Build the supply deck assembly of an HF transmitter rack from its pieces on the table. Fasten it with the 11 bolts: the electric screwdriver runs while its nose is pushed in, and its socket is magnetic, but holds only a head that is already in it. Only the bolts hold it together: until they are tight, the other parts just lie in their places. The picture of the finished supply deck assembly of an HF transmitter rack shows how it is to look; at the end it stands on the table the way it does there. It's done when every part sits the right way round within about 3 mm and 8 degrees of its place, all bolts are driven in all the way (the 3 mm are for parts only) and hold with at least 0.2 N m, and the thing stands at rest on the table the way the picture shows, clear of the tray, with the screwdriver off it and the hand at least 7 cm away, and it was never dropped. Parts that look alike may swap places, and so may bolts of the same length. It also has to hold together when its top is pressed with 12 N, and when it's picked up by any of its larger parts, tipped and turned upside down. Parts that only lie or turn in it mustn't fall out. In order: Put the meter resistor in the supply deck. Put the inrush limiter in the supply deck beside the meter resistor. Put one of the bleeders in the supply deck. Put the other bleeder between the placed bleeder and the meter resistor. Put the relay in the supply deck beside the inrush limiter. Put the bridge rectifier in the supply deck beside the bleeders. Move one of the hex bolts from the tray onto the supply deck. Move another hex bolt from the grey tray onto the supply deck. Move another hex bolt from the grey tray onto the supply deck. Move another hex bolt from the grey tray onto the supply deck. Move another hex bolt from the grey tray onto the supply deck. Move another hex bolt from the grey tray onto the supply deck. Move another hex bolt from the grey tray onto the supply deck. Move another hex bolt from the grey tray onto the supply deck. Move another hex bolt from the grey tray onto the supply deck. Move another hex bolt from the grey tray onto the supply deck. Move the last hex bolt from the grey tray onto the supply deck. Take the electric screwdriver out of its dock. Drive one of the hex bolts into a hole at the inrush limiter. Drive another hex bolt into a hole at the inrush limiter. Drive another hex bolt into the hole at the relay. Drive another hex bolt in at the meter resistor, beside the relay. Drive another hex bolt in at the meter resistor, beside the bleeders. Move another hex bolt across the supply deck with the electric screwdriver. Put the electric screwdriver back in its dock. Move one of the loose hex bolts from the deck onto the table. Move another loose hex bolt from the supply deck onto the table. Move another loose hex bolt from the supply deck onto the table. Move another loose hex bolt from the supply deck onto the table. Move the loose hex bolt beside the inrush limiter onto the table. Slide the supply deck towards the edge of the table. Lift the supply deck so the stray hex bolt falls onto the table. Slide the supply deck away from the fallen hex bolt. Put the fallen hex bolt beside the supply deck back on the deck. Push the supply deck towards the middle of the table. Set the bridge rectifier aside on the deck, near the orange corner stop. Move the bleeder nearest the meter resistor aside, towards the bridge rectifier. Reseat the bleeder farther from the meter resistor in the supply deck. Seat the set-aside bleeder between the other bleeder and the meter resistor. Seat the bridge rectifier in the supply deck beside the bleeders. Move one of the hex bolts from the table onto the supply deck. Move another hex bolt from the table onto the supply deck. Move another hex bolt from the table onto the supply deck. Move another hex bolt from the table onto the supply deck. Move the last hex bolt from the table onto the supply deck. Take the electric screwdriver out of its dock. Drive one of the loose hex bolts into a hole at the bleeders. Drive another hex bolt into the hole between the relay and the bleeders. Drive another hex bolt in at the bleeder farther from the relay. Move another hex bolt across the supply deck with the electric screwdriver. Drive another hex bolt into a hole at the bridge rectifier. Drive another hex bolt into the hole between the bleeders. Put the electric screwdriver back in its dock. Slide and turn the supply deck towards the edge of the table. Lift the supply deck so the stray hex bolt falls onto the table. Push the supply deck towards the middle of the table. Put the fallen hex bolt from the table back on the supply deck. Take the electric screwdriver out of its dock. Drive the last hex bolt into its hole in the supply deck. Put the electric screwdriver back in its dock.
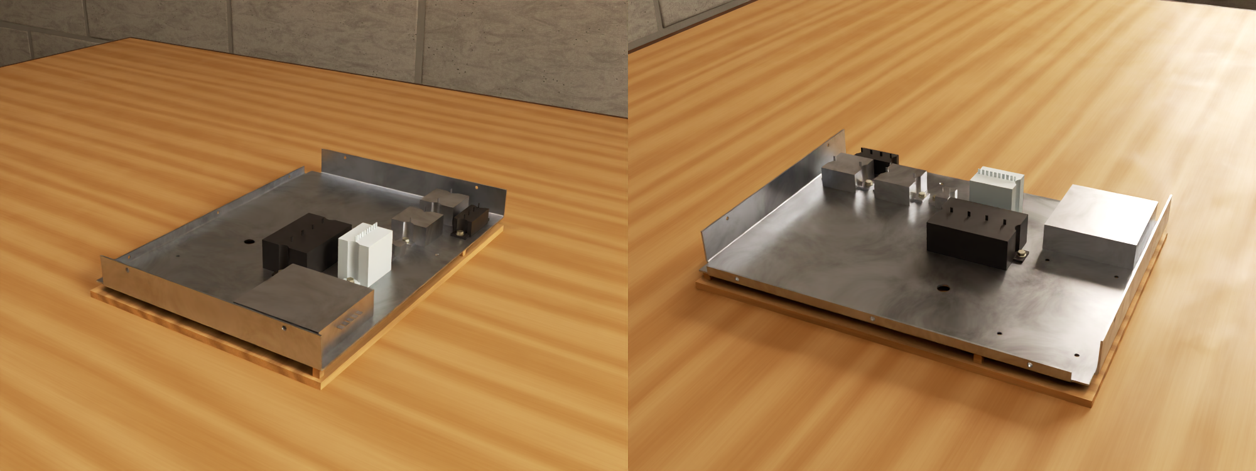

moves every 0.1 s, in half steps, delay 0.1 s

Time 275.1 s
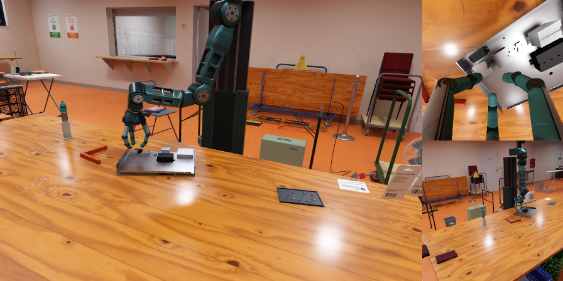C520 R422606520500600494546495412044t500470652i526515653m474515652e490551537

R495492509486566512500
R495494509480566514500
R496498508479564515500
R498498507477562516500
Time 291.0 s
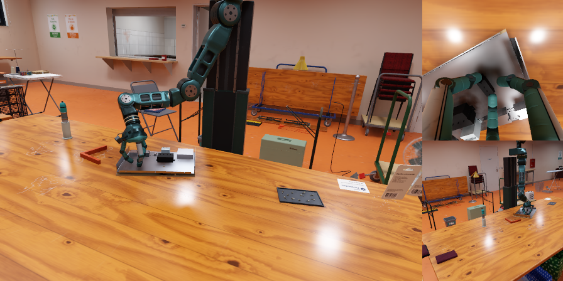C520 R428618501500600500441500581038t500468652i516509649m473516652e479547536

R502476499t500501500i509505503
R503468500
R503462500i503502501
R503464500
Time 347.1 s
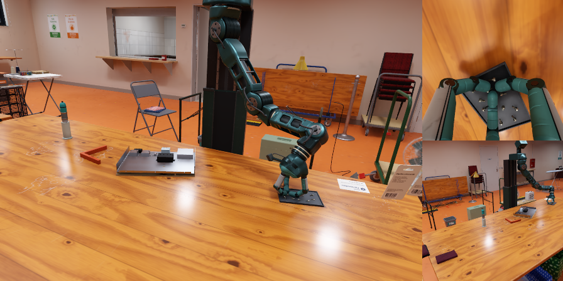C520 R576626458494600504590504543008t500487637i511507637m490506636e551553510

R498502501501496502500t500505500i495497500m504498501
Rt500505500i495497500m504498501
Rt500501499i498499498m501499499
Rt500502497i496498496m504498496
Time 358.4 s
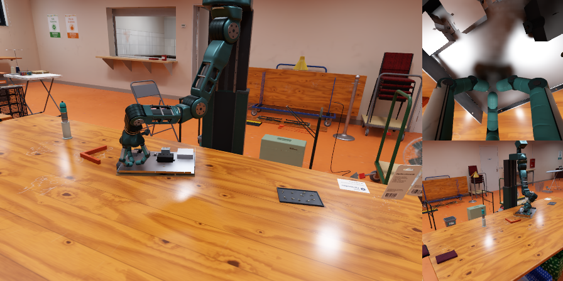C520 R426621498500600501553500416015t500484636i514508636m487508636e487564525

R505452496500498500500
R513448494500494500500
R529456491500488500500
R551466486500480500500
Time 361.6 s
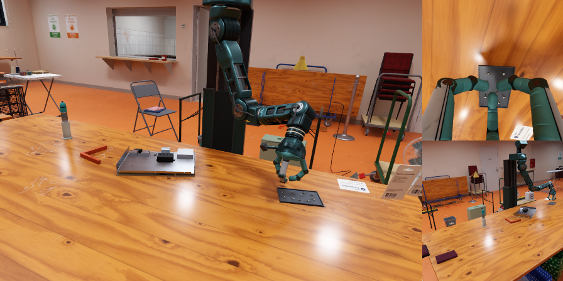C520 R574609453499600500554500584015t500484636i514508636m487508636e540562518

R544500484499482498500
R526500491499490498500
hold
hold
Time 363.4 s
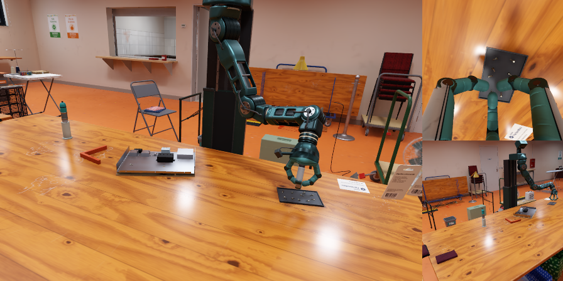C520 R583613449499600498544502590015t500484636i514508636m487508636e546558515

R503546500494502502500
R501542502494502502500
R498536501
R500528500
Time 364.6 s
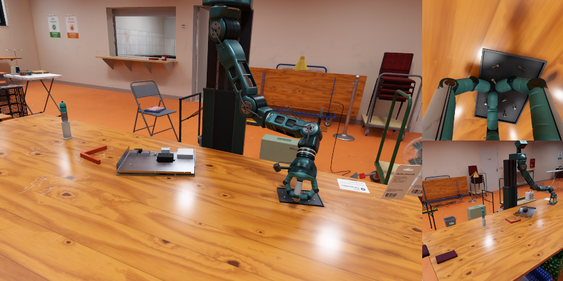C520 R583626449497600494545507589010t500487636i512507636m489506636e547558515

Rt500504500i497498501m504498501
R498502501500498500500t500504500i497498501m503498501
R498504501501498502500t500505500i496498500m504498500
R500504500501498502500t500499500i496498500m499500500
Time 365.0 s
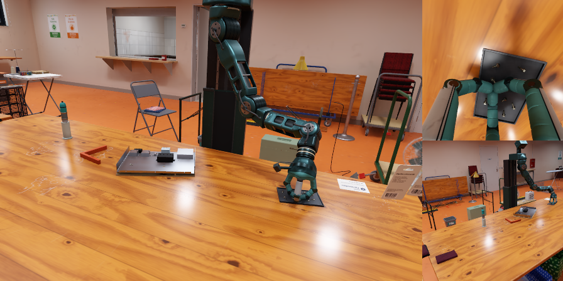C520 R583626449497600493543507590001t500492637i508505636m493504637e547559516

Rt500501499i499500499m501499499
Rt500503498i497498497m504498497
Rt500504498i496498497m505497497
hold
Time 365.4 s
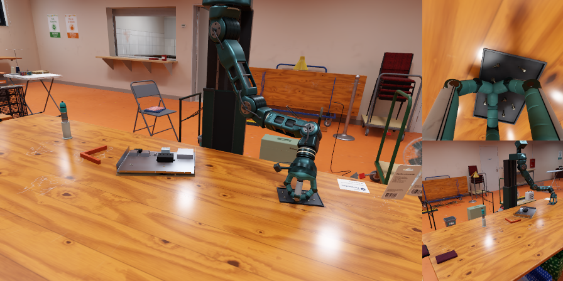C520 R583626449497600494543507590000t500492636i507504636m493504636e547558515

hold
hold
R498502501
R498498501
R497488500
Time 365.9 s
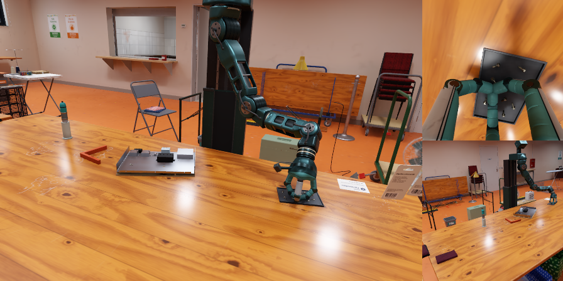C520 R583626449497600494543507590000t500492636i507504636m493504636e547558516

R499476498502500499500
R499460498503500497500
R499448498506500498500
R497446497506502498500
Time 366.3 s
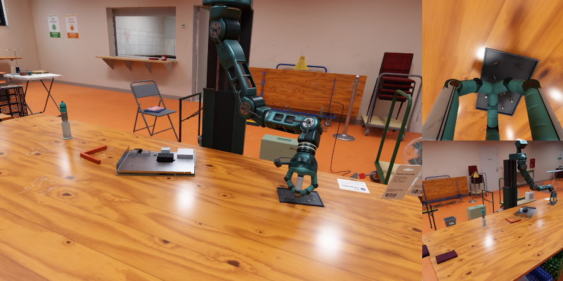C520 R583620449498600495543505590000t500492636i507504636m493504636e546559516

R499452496506502498500
R500464497506500498500
R502476499
R500488500
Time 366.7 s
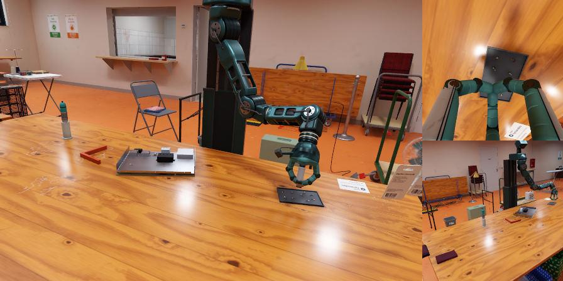C520 R583611449500600499543501590000t500492636i507504636m493504636e546558514

hold
hold
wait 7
R497500503500502500500
R487498506500506500500
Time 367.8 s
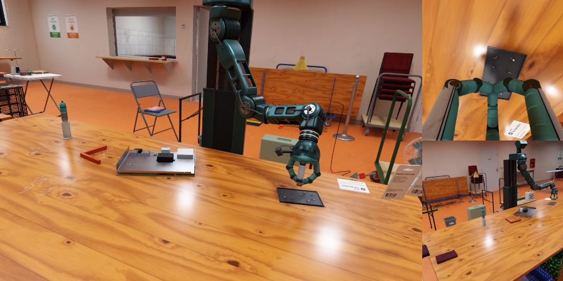C520 R583610449500600500543501590000t500492636i507504636m493504636e546558514

R472498510500510500500
R456498516500518500500
R437498521500526500500
R416500528500534500500m505497496
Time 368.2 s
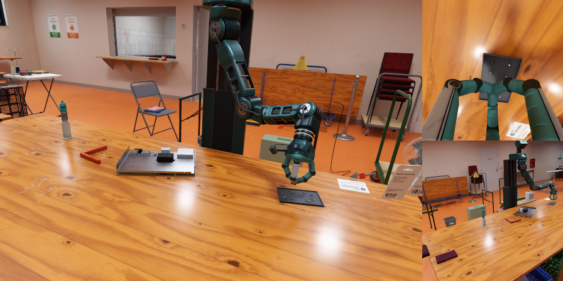C520 R577609451500600500550501587000t500492636i507504636m493504636e543560516

R402500532501538502500
R398498530501540502500
R397498529501540502500
R398500530500542500500
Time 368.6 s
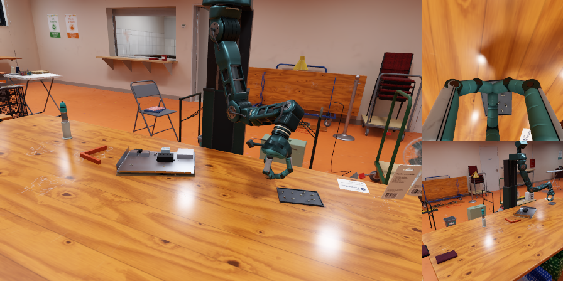C520 R558609457500600500571501570000t500492636i507504636m493504636e533566523

R399502529500540500500
R398502528501540502500
R398502528501540502500
R401500531501542502500
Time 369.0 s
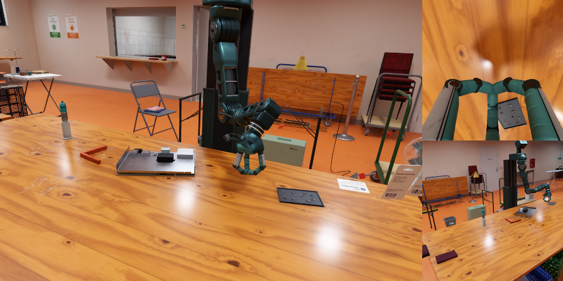C520 R537609463500600499589500546000t500492636i507504636m493504636e524569529

R401500531501542502500
R401498528501540502500
R401500528501540502500
R399498529501540502500
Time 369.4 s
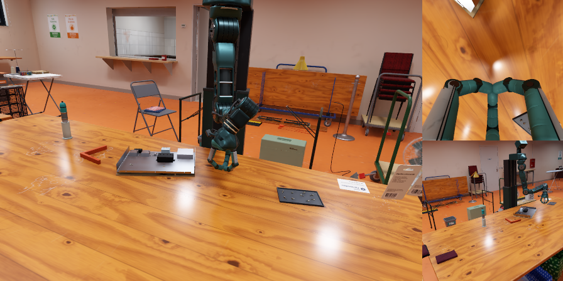C520 R516609470500600500598500518000t500492636i507504636m493504636e518571535

R398500530501540502500
R396500532501540502500
R398502533500540503500
R398502530500540503500
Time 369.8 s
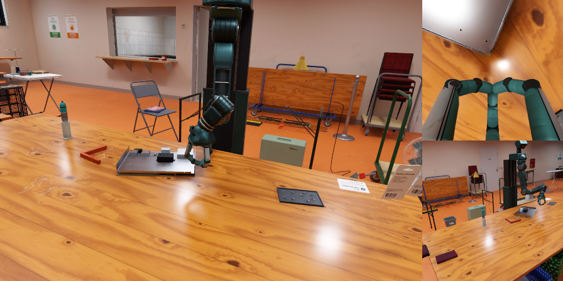C520 R494609476501600500599499488000t500492636i507504636m493504636e514571537

R398502528501540502500
R397504526501542502500
R397504526501542502500
R399502529501540502500
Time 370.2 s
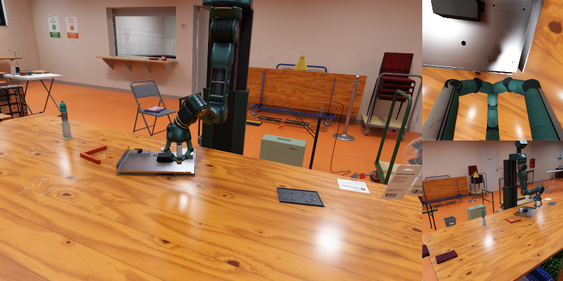C520 R472610483501600500591499459000t500492636i507504636m493504636e510571535

R402498532500540503500
R402498532500540503500
R402498529501540502500
R405500530501538502500
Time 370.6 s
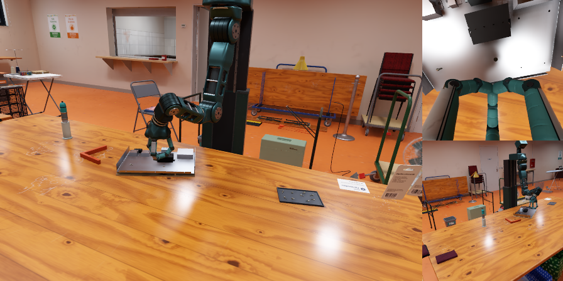C520 R452610490501600500575499434000t500492636i507504636m493504636e502569531

R417504525501532502500
R434510518501524502500
R455514511501516502500
R478514505501510502500
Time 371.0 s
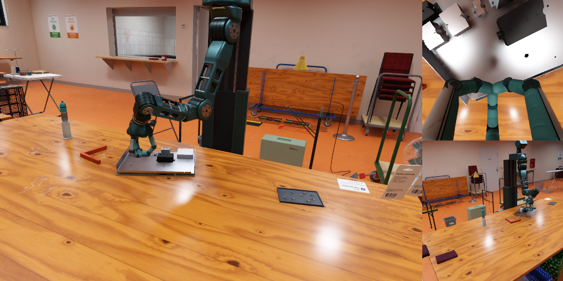C520 R434611495501600500558500418000t500492636i507504636m493504636e491565526

R493510501
R499506498
hold
R500500500498500501500
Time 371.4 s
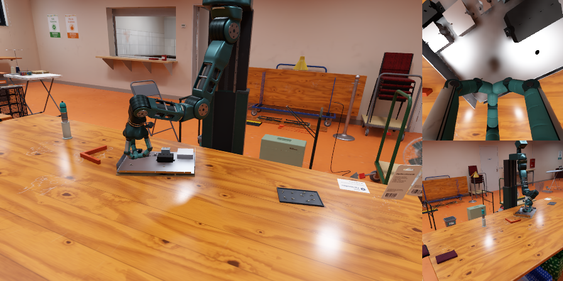C520 R431613496501600501554500416000t500492636i507504636m493504636e489564525

hold
hold
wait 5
R500502500
R499508498
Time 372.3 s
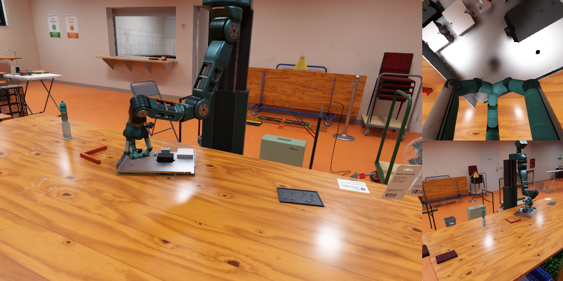C520 R431613496500600500554500416000t500492636i507504636m493504636e489565525

R499514498
R499520498
R497526500
R497528500
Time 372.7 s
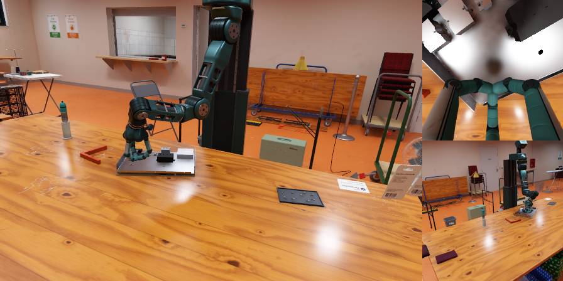C520 R431616496500600500554500416000t500492636i507504636m493504636e489564525

R497528500
R499524498
R499518498
R499512498
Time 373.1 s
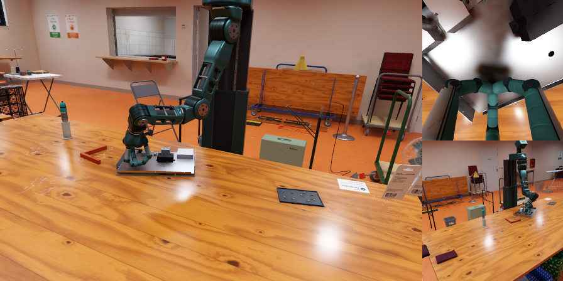C520 R430622496500600500554500416000t500492636i507504636m493504636e489564525

R499508498
Rm506497496
R502506499t500502500i498499499m503499498
Rt500501500i499500500m501500500
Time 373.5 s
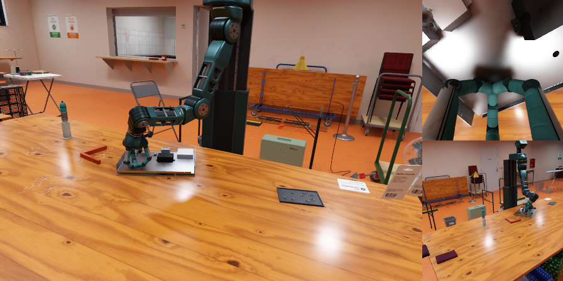C520 R430623496500600500554500416000t500492636i507504636m493504636e489564525

Rt500499500i501500500m499500500
Rt500498500i502501500m498501500
Rt500497500i502501500m497501500
Rt500496501i503502501m497502501
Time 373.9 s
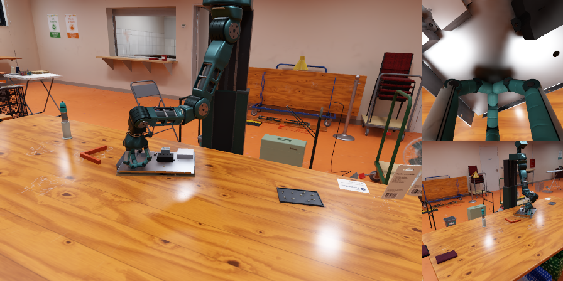C520 R430623495500600500554500416000t500492636i508504635m493504636e489564525

Rt500492501i506504501m493504501
Rt500491502i507504502m492504502
Rt500492502i507504502m493504502
Rt500494502i506503502m495503502
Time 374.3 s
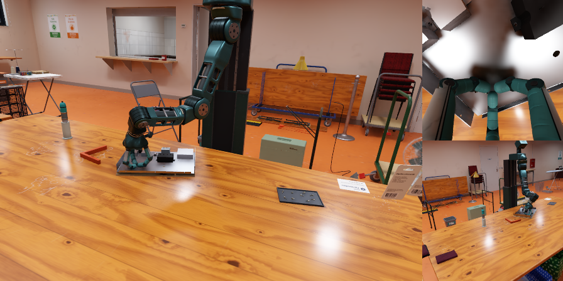C520 R430623495500600500554500416011t500486635i512507635m488507635e489564525

Ri505503502m496502502
Rt500499502i502501502m498501502
Rt500502500i499499500m501499500
Rt500504499i495497498m505497498
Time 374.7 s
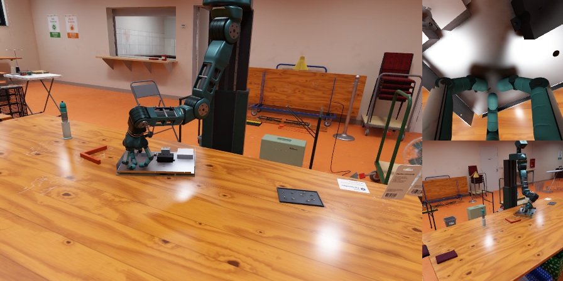C520 R430623495500600500554500416019t500482636i515509636m485509636e489564525

Rt500505497i493496496m506496496
Rt500504498m505497497
R500502500i497498499
Rt500497504i504503504m496502504
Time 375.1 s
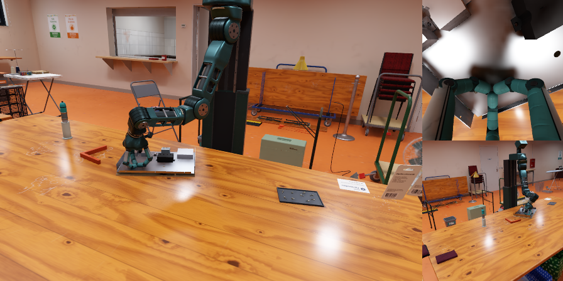C520 R430624495500600500554500416006t500487633i509505633m491505633e489564525

Rt500495504i505503504m495503504
Rt500495504
Rt500495503i504502502
Rt500496503i503502502m497502502
Rt500496503i503502502
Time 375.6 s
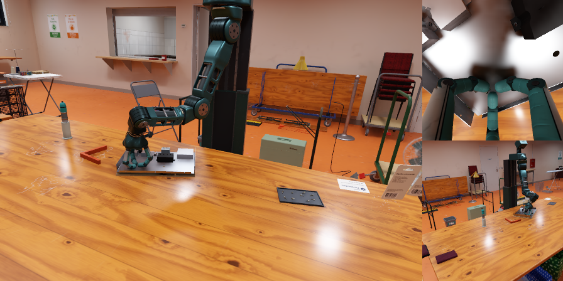C520 R430623495500600500554500416013t500485636i513507635m487507636e489564525

Rt500497503
Rt500497503i503501502m498501502
Rt500497503m498501502
Ri502501502
Rt500497503
hold
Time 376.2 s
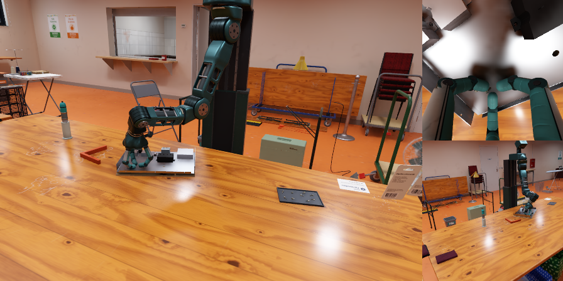C520 R430623495500600500554500416016t500484636i514508636m486508636e489564525

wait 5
Ri501500502
hold
hold
hold
Rm499500501
Rt500498502
hold
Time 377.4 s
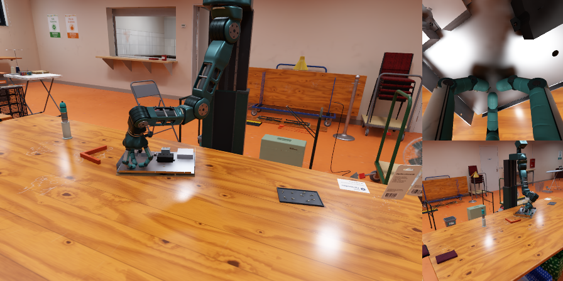C520 R430623495500600500554500416016t500484637i514508637m486508637e489564525

hold
Ri500500501
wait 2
Rm500500501
R500504500m501500500
R501500502
R501490502
R500474503t500499501
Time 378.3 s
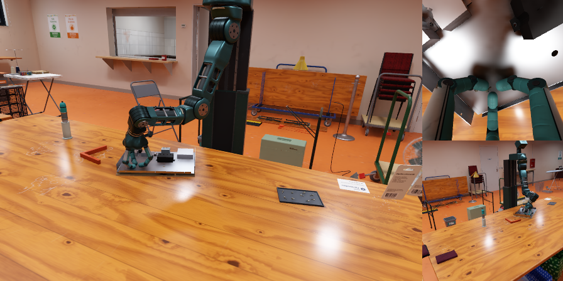C520 R430622495500600500554500416016t500483638i514508638m486508637e489564525

R500458500t500501499i500500499
R505448496500498500500t500502498
R518448490500490500500
R537452485500482500500
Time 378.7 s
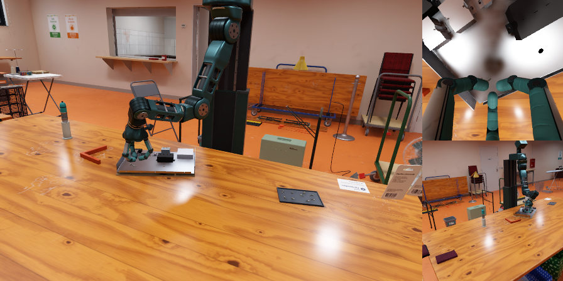C520 R431613495500600500555500416016t500484637i514508637m486508637e489564525

R558462483502472499500
R579474479502462499500
R593486477500456500500
R602494475500454500500
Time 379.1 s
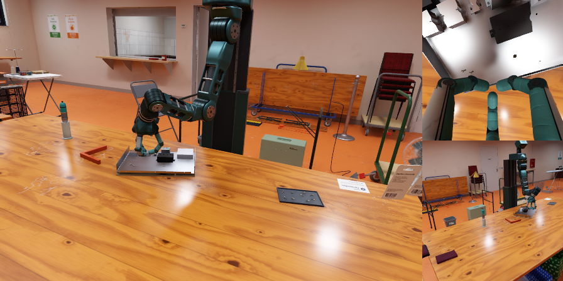C520 R444606491500600500572501431015t500484637i514508637m486508637e496567527

R605498476500454500500
R607498476499456498500
R607500476499458498500
R607502476499458498500
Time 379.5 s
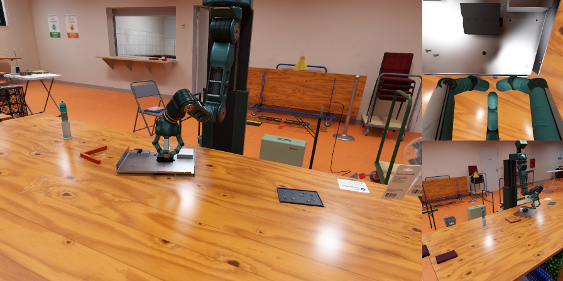C520 R467605486499600500591501458015t500484637i514508637m486508637e508570534

R603502474499458498500
R602504472499460498500
R602506470499462498500
R602506467497462497500
